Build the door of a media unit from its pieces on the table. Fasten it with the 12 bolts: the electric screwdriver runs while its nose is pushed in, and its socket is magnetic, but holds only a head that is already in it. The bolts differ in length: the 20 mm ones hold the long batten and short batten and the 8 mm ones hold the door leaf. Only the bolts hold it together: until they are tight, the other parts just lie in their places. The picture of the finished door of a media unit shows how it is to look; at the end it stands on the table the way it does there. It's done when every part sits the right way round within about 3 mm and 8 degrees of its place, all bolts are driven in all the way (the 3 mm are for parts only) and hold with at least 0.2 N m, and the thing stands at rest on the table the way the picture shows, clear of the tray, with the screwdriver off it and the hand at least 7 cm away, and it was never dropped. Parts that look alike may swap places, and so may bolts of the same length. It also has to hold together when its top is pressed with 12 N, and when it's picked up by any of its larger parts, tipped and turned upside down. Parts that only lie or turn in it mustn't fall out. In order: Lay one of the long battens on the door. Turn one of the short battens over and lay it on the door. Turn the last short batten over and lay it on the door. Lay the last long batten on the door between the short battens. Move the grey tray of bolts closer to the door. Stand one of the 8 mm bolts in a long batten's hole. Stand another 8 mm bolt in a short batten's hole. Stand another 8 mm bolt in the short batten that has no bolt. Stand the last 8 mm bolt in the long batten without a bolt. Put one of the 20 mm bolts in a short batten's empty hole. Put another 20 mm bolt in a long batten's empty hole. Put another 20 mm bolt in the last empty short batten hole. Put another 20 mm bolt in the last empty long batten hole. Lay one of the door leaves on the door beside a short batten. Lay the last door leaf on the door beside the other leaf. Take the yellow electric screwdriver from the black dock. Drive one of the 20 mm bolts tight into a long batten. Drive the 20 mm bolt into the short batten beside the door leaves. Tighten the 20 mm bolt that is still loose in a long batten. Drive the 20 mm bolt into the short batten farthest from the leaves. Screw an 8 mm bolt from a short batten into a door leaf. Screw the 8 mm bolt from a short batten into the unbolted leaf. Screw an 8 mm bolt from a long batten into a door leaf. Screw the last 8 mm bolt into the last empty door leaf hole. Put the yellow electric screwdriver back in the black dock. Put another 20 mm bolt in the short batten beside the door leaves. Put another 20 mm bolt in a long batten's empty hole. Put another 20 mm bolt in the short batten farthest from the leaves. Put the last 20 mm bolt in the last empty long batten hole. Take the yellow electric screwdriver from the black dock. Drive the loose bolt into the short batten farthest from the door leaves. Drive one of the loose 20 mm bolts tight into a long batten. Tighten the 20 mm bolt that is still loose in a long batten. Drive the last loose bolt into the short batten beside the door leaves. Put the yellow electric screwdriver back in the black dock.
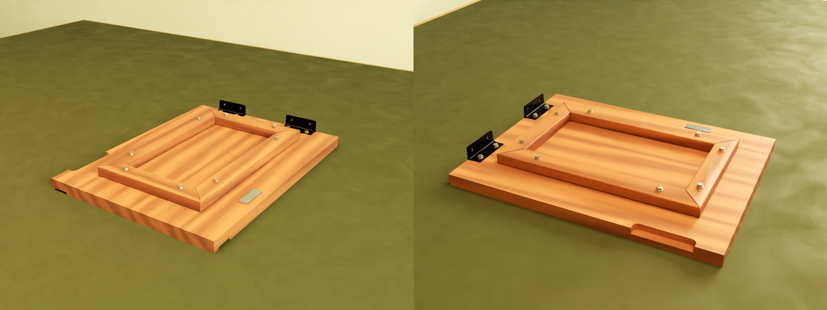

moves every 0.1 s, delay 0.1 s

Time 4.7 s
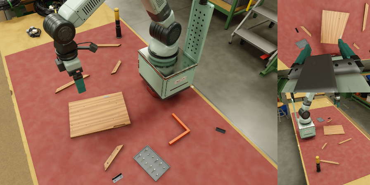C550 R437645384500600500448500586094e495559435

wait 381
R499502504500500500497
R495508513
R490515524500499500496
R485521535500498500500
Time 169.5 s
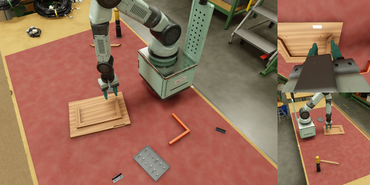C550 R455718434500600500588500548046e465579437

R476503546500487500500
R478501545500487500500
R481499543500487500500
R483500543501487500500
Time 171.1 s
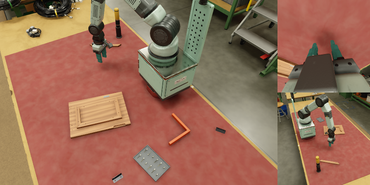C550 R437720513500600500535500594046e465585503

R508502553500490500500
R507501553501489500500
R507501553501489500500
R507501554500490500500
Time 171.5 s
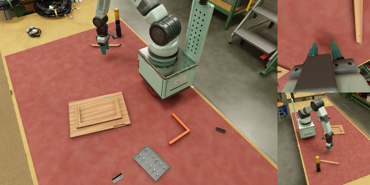C550 R440720535500600501520499598046e473589518

R507500556500490500500
R508499552500490500500
R509498546500490500500
R508499535500493500500
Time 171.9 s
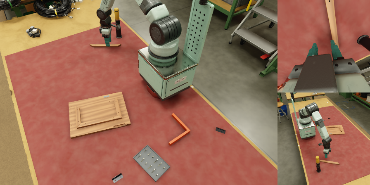C550 R444720557500600500505500600046e482594531

R505500524501495500500
R502500512
R501500504
hold
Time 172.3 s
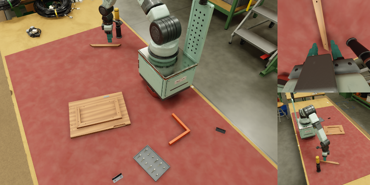C550 R445720563500600501501499600046e485596534

hold
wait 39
R499501500500500500494
R492507501
R485514503499500500488
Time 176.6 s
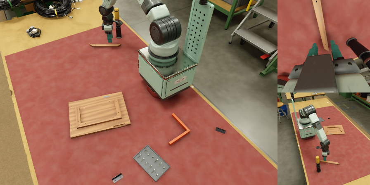C550 R445720563500600501501499600046e485596534

R481518503
R481520503
R486519501
R494518501
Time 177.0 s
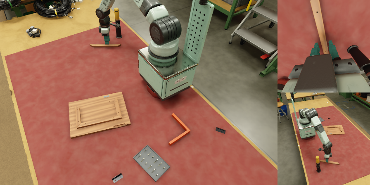C550 R437728564500600500501500600034e479607535

R498514500
R500512499
R500506499
hold
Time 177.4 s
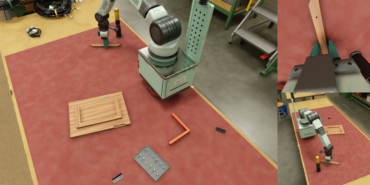C550 R436734564500600500501500600034e477610536

R500500500
R500500500501500500466
hold
hold
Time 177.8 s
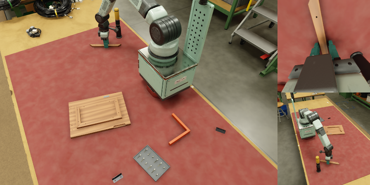C550 R436734564500600501501499600023e477610535

hold
hold
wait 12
R499490500
R499479500
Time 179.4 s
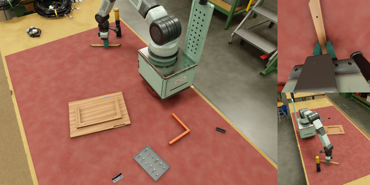C550 R436733564500600501501499600022e477609535

R499471497
R501471490499499500500
R500476478499498500500
R500481465500498500500
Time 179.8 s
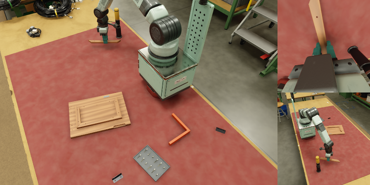C550 R436721560500600500500500600022e479599532

R500487455500498500500
R501491450500497500500
R500493447500497500500
R499494446500497499500
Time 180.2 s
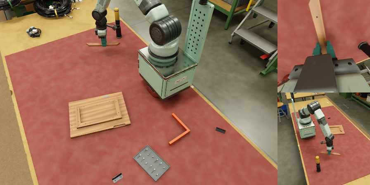C550 R436717539499600501496499600022e475589520

R499495447499497499500
R499496446499497500500
R500496449500497500500
R500497447500497500500
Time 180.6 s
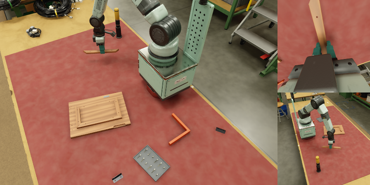C550 R436715520500600501492499600022e471584511

R502497447500497500500
R504497447500497500500
R503499448500497500500
R502502447500497499500
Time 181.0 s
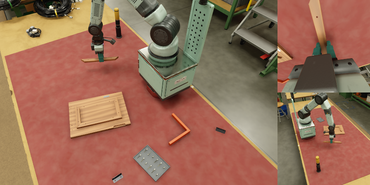C550 R437714498499600501488499599022e466579495

R502504449499497499500
R502505449499497500500
R502507448500497500500
R501508448500497500500
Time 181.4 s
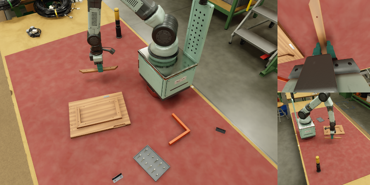C550 R438716474500600501483499599022e460579474

R499507447500497500500
R498507446500497500500
R498507447500496500500
R500508447
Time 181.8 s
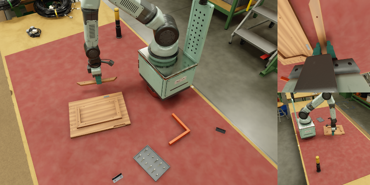C550 R438719452500600501479499598022e458582456

R500507447500497500500
R501507448500497500500
R500508458499497500500
R501510471
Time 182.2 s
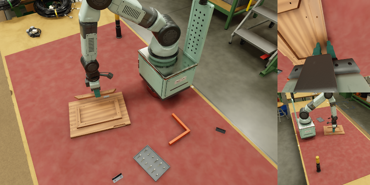C550 R438723431500600501475499597022e459585440

R501513485
R501514494
R501510500
hold
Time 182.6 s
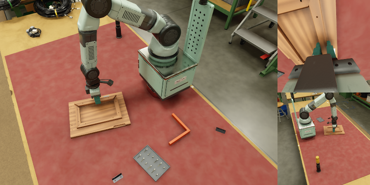C550 R439727427500600500474500597022e457589436

hold
R500500500
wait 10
R500500499
R501501498
R502503497501499501500
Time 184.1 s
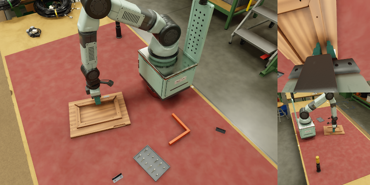C550 R439728427500600500474500597022e457590436

R501503499
R500503500
R500502500
R500503499
